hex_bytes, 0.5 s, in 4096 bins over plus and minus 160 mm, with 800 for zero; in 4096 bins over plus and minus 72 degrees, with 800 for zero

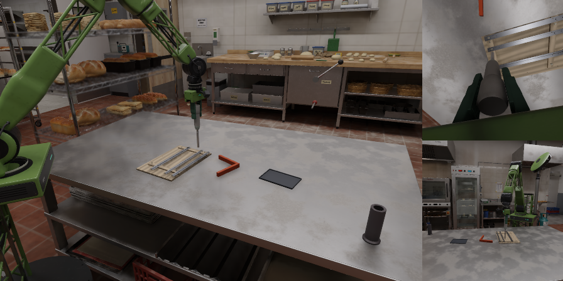R -81 408 1297, 0 100 0, -54 0 -84, 34. Base. Camera 601, -1 38 93, 100 3 0

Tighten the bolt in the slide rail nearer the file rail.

84B7FB824800800800E7B800800800
